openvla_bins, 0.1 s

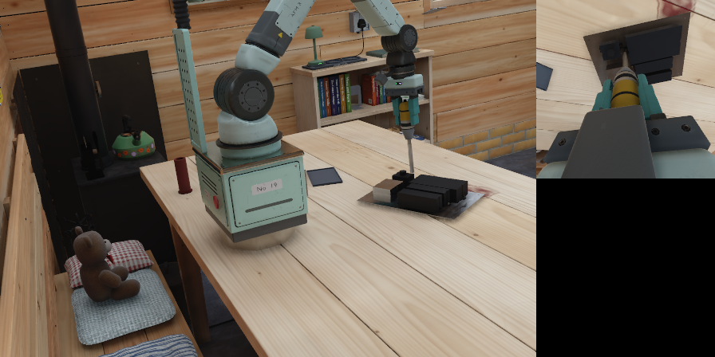R 387 -163 1573, 16 95 27, 73 7 -68, 35. Camera 622, -11 -94 -33

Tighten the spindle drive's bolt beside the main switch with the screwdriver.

128 129 128 128 128 128 0
